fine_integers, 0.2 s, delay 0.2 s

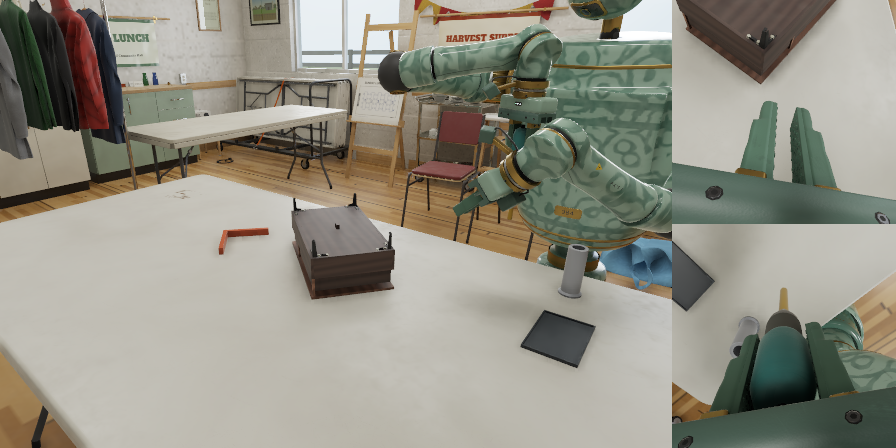R 307 -79 301, 1 -1 -100, -46 -89 1, 34. L 496 -107 228, -12 -74 -67, -99 17 0, 13. Base. Camera 1269 240 515, -70 -61 -36, -65 76 -1
30744,-7909,30077,30448,-7390,180,3400,49599,-10694,22784,15533,-18424,7010,1257,0,0,0

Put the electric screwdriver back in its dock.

27740,1329,30223,30499,-7406,110,0,49556,-10695,22820,15533,-18427,7020,1257,3,6,1
